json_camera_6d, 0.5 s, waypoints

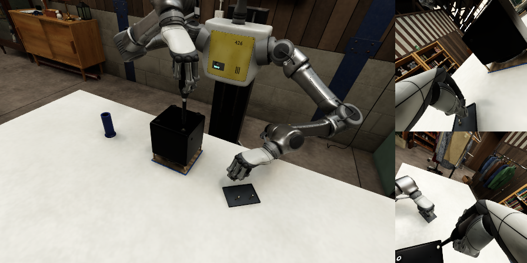R -35 -130 559, -7 78 62, 42 59 -69, 27, tips 15 27 134, 26 70 135, 7 70 135, -12 47 60. L 124 165 691, -43 83 34, 80 18 58, 0, tips 19 -44 122, 20 -57 123, 7 -48 70, -11 -46 62. Base. Camera 599, 7 -78 -62
{"right": {"position": [-0.035, -0.130, 0.559], "rotation": [0.907, -0.208, 0.367, 0.416, 0.592, -0.691], "gripper": 0.027, "thumb": [0.015, 0.027, 0.134], "index": [0.026, 0.070, 0.135], "middle": [0.007, 0.070, 0.135], "ring": [-0.012, 0.047, 0.060]}, "left": {"position": [0.124, 0.165, 0.691], "rotation": [-0.418, -0.526, 0.741, 0.798, 0.178, 0.576], "gripper": 0.000, "thumb": [0.019, -0.044, 0.122], "index": [0.020, -0.057, 0.123], "middle": [0.007, -0.048, 0.070], "ring": [-0.011, -0.046, 0.062]}, "base": [0.000, 0.000, 0.000]}

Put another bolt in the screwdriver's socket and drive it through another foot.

{"right": {"position": [0.015, -0.127, 0.538], "rotation": [0.765, -0.355, 0.538, 0.640, 0.512, -0.573], "gripper": 0.012, "thumb": [0.019, 0.057, 0.124], "index": [0.024, 0.055, 0.131], "middle": [0.006, 0.057, 0.130], "ring": [-0.012, 0.047, 0.060]}, "left": {"position": [0.119, 0.152, 0.691], "rotation": [-0.231, -0.293, 0.928, 0.825, 0.447, 0.346], "gripper": 0.000, "thumb": [0.018, -0.049, 0.120], "index": [0.021, -0.053, 0.122], "middle": [0.007, -0.048, 0.070], "ring": [-0.011, -0.046, 0.061]}, "base": [0.000, 0.000, 0.000]}
